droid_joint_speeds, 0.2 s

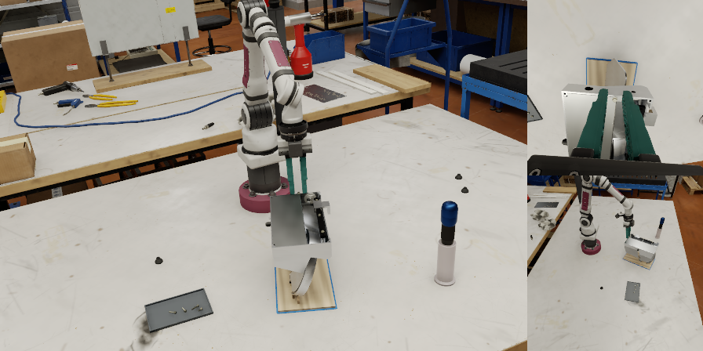R joints 3 5 123 -16 55 5, 313 -20 191, 7 -3 -100, 36 93 0, 19. Camera 1382 -471 818, -85 29 -45, 37 92 -10

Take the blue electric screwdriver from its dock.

[0.00, -0.07, -0.07, -0.05, 0.17, -0.06, 0.77]
